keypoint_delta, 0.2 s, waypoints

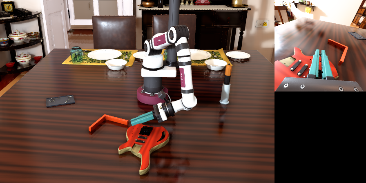R -20 633 1048, -93 35 -6, -8 -5 100, 6. Camera 1467, 0 42 91, 100 1 0

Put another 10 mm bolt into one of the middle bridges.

R531515497497479488494480479
